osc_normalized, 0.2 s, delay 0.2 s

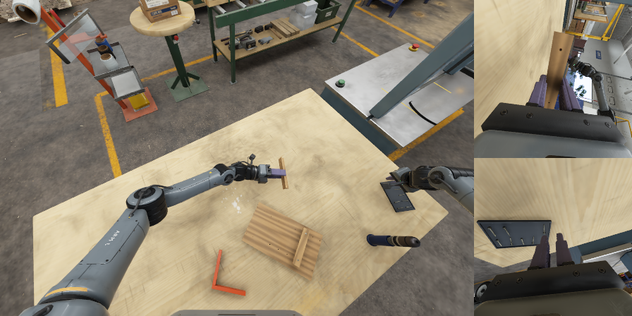R 456 -736 70, 27 -33 -90, 89 43 11, 17. L 479 -207 88, 3 -98 -22, 0 -22 98, 28. Base. Head 0 64. Camera 222 0 790, 44 0 -90, 0 -100 0

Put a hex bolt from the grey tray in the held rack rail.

[-0.007, -0.076, -0.030, -0.019, 0.042, -0.095, 0.65, 0.002, 0.000, -0.001, 0.000, 0.000, 0.000, 1.00, 0.000, 0.000, 0.000, 0.000, 0.000]
